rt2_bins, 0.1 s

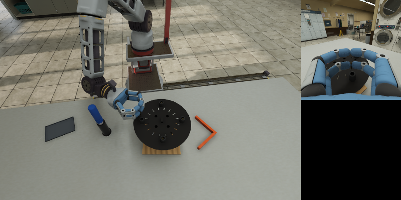R 943 -56 243, 64 77 -5, 77 -64 0, 0, tips 18 -9 129, 18 7 129, -18 9 130, -18 -9 130. Base. Camera 1235 -47 672, -62 6 -78, 13 99 -3

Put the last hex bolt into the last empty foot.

0 129 128 123 128 128 128 255 128 128 128 128 128 128 128 128 128 128 128 128 128 128 128
